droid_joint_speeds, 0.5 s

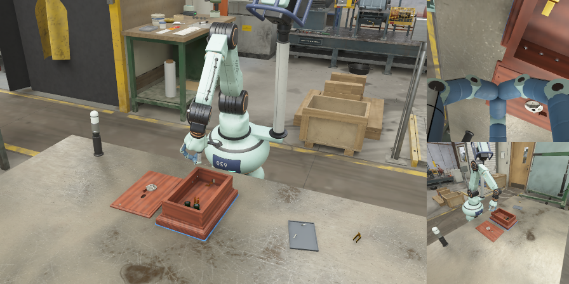R joints -4 10 117 -15 58 29, 332 -31 133, -24 -23 -94, 94 -28 -17, 0, tips 0 -8 132, 7 4 133, -7 4 132. Torso joints 180. Base. Camera 1561 565 907, -82 -34 -45, -39 92 2

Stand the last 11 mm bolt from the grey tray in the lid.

[0.40, 0.11, 0.16, -0.17, -0.41, -0.44, 1.00, 0.000, 0.002, 0.000, -0.004, -0.002, -0.004, 0.002, -0.002, -0.002, 0.000, 0.000, 0.000, 0.000]
